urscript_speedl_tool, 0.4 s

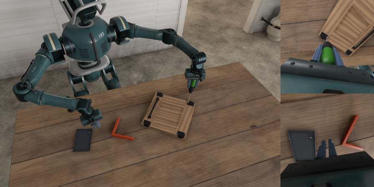R -248 1017 690, 17 98 10, 92 -19 34, 10. L 321 904 906, 0 100 -2, -100 0 2, 32. Base. Camera 1847, 0 73 68, 100 0 0

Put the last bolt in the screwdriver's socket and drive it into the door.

speedl(in_tool([0.008, -0.057, 0.015, 0.21, 0.02, -0.64]), a=5) # right
rq_move(232) # right
speedl(in_tool([0.000, 0.000, 0.000, 0.00, 0.00, 0.00]), a=5) # left
rq_move(255) # left
set_base([0.000, 0.000, 0.000])
